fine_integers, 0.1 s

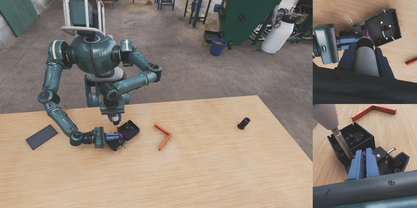R 554 114 62, -15 92 -36, 99 16 0, 7. L 518 125 187, 0 0 -100, 1 100 0, 37. Base. Camera 1007 230 863, -64 15 -75, 16 99 6
55415,11363,6159,-13342,-15716,-9162,723,51765,12542,18735,223,31407,-13,3658,0,0,0

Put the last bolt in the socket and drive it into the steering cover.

55396,11326,6046,-13366,-15744,-9138,862,51765,12542,19335,226,31398,-2,0,3,2,0
